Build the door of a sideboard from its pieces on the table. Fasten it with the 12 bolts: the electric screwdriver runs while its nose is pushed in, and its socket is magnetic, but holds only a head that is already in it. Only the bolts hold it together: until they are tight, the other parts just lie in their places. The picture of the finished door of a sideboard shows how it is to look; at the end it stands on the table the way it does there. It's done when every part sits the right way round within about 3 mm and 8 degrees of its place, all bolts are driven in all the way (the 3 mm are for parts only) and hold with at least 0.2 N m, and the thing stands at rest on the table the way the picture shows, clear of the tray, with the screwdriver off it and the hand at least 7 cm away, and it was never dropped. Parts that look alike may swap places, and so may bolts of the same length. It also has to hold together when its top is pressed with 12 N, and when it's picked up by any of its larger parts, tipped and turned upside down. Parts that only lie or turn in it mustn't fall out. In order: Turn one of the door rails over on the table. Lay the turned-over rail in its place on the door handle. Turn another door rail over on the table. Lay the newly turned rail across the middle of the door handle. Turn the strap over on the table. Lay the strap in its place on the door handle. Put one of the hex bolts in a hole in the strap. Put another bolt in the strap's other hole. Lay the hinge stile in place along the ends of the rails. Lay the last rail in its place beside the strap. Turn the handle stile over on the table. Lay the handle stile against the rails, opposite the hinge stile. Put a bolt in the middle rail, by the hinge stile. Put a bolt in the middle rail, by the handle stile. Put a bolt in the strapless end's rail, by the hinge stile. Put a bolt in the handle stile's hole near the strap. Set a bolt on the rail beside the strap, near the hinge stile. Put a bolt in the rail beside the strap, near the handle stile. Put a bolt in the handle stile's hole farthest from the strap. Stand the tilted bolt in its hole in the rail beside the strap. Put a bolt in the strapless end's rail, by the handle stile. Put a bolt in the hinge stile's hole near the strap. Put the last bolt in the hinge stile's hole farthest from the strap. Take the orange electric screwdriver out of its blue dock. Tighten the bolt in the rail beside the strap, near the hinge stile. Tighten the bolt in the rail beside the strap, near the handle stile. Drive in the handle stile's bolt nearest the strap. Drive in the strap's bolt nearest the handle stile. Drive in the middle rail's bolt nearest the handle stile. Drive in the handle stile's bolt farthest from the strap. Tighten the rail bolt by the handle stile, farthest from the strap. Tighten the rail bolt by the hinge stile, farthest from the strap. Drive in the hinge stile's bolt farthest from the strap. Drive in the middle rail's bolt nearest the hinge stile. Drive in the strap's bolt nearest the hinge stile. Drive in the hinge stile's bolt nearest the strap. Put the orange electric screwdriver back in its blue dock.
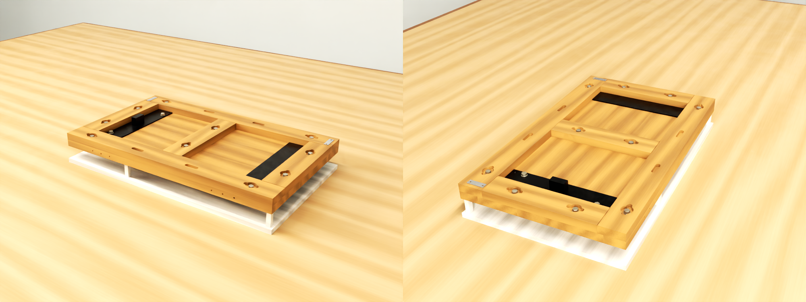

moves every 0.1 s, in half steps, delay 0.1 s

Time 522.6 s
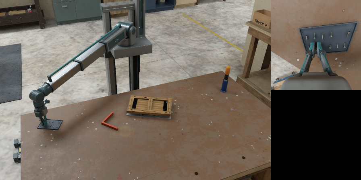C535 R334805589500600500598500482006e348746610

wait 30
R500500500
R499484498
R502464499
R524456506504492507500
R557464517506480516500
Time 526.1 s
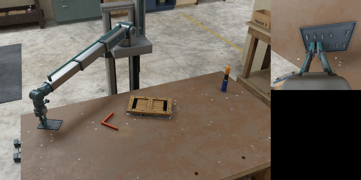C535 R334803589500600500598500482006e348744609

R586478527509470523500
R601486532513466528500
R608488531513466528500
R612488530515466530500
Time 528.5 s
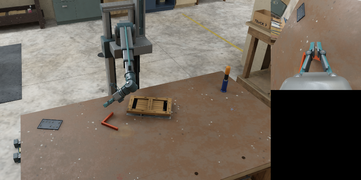C535 R441790619419555480516553583006e484753655

R617490532512466529500
R614488532512466529500
R611486532513464528500
R608488531513464528500
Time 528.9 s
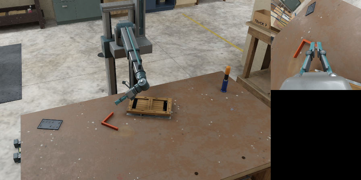C535 R464788625416541465486546588006e506758669

R608492531513464528500
R608494529513464528500
R611492526513464528500
R614490526513464528500
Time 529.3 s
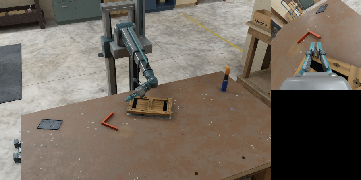C535 R482787631419531450461535585006e520761682

R616492528513464528500
R615494531513464528500
R614494529513464528500
R613494525513464528500
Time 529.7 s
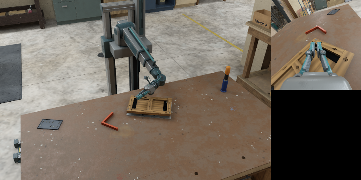C535 R499785635425523438442522578006e529763690

R598502519509470523500
R577518516508476519500
R547534510505484512500
R524542503
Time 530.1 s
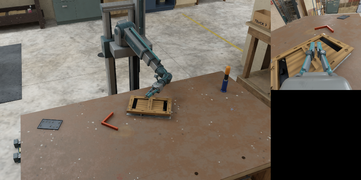C535 R518786639436516425425507566006e540768700

R508534501
R502520499
hold
hold
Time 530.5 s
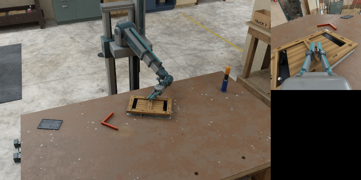C535 R520791640437516424423505564006e541772700

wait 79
R501502502
R503506503
R504512505498500501500
R504514505
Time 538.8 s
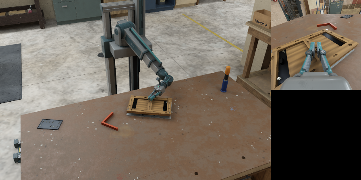C535 R520792640437516424424505564006e541773701

R504512505
R503510503
R501508502
hold
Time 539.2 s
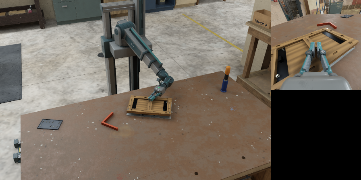C535 R520794641437515424423505564006e541775701

hold
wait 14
R500502500
hold
hold
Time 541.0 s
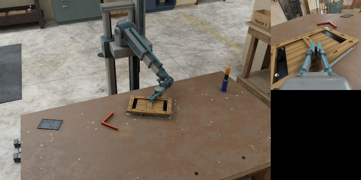C535 R520795641437515424423505564006e541775701

R502502499500500500514
R500500500500500500507
hold
R500500500
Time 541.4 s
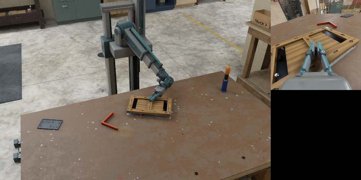C535 R520795641437515424423505564013e541775701

R499496498
R499482498
R497468497
R499458498
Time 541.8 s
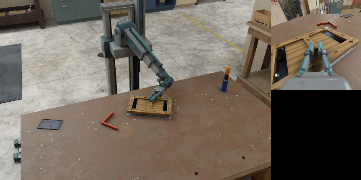C535 R520794640437515424423505564013e541775701

R499460498
R500474500
hold
R500496500
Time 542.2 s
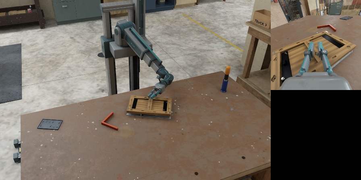C535 R520788640437515424423505564013e541769701

hold
hold
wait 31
R489490496500504497500
R475478492498508494503
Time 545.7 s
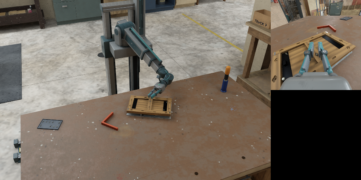C535 R520787640437515424423505564013e541769701

R451478486494516487503
R428490483492524478503
R412502477489532472503
R406506475489536472495
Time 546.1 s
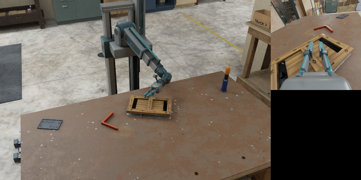C535 R509785637430520431433516573016e535764695

R404506477489536472500
R407506480489536472500
R405506481488536471500
R405506478488536471500
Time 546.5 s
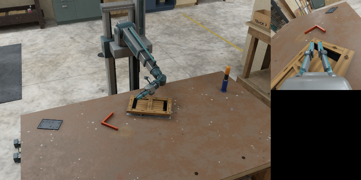C535 R495786634422527444451528582011e529762687

R404508477488534471500
R404508474491534471500
R404506474491534471500
R406506475491536471500
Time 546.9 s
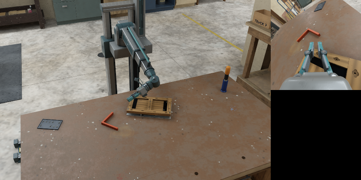C535 R479787629418539458474540588011e518758676

R404508477488536471500
R403506475488536471500
R404508474488536471500
R407510474489534472500
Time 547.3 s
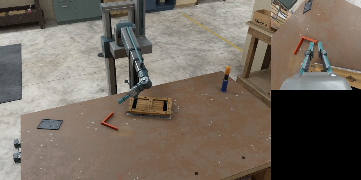C535 R462788625418551473501548588011e504754665

R408508476489534472500
R407508477489534472500
R406506475488536471500
R408510476488536471500
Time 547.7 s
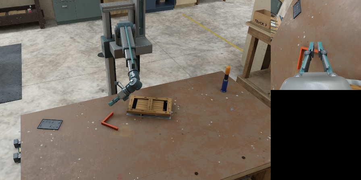C535 R446789621424563486527551582011e488749654

R411512476490536469500
R412510477491534471500
R411506479489534472500
R409504480489534472500
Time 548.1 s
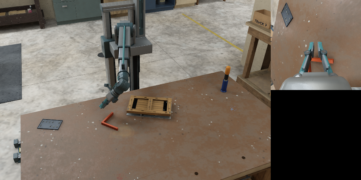C535 R431791616434575496552549571011e470745644

R407502477488536471500
R404500474488536471500
R404502471488536471500
R406504470489534472500
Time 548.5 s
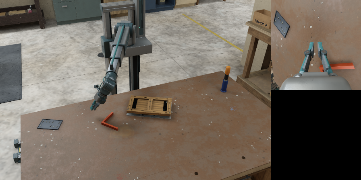C535 R413792612450586504575541552011e445740634

R407506471489534472500
R406506475489534472500
R405506478490534469500
R407506480490536469500
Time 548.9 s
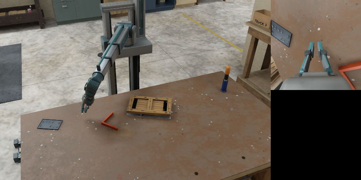C535 R397793607466594507590529533011e423737627

R407506477490536469500
R408506476489536472500
R408506476489534472500
R411506476489534472500
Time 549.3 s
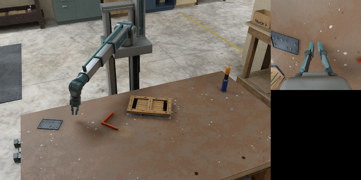C535 R383794604483598507598516515011e405736623

R410506474488534471500
R411506473488536471500
R411510473489534472500
R420518474491530474500
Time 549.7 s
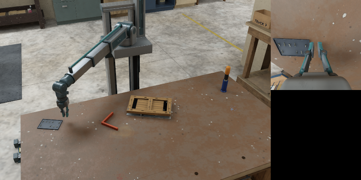C535 R368795599501600502600500494011e382736620

R438530479492522481500
R463538487495514488500
R482532494
hold
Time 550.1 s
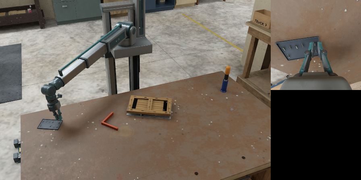C535 R358800596512599497597488481011e364742618

hold
hold
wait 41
R501508502500502500500
R503514503500504500500
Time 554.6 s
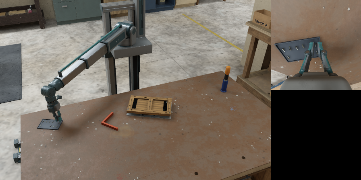C535 R358801596512599497597488481011e364742618

R503520503
R501518502
R500512500
hold
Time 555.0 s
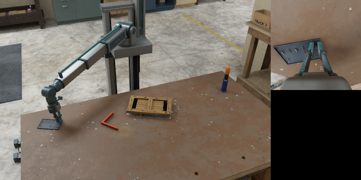C535 R358804596512599497597488479011e364745619

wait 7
R500500500500500500496
hold
hold
hold
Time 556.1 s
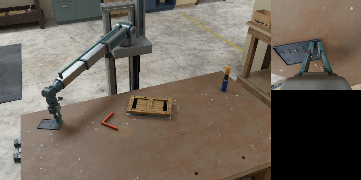C535 R358804596512599497597488479010e364745619

R499500498500500500497
R495500497
R489500496
R482500494
